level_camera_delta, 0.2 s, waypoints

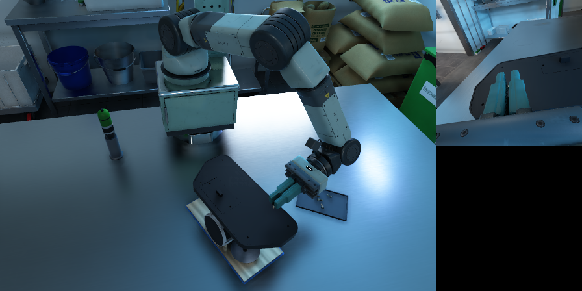R 148 583 422, -79 21 -57, -58 0 81, 8. Camera 1517, 1 69 72, 100 -2 0

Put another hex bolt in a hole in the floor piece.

R500500499500500500492
